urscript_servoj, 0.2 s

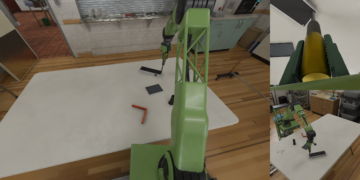R joints 3 45 81 -6 61 -34, 952 -75 189, -12 -7 -99, 55 -83 0, 34. Torso joints 587. Base. Head 2 48. Camera 19 197 747, 67 2 -74, 3 -100 0
servoj([0.0608, 0.7900, 1.4063, -0.1005, 1.0664, -0.5975])
rq_move(170)
set_torso([0.587])
set_base([0.000, 0.000, 0.0000])
set_head([0.0336, 0.8361])

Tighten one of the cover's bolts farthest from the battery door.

servoj([0.0609, 0.7892, 1.4056, -0.0998, 1.0677, -0.5987])
rq_move(194)
set_base([0.000, 0.000, 0.0001])
